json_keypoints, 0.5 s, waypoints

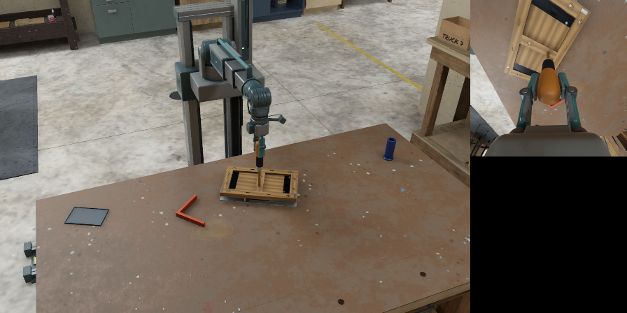R 748 -37 223, 1 0 -100, 100 4 1, 34. Base. Camera 2134 -567 1209, -79 25 -56, 31 95 -2
{"arm": {"points": [746.1, -36.3, 343.0, 720.3, -37.8, 222.6, 774.7, -35.8, 223.3]}, "base": [0.0, 0.0, 0.000]}

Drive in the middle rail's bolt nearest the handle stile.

{"arm": {"points": [746.3, -36.2, 337.0, 737.6, -37.2, 216.9, 757.5, -36.4, 217.1]}, "base": [0.0, 0.1, 0.000]}
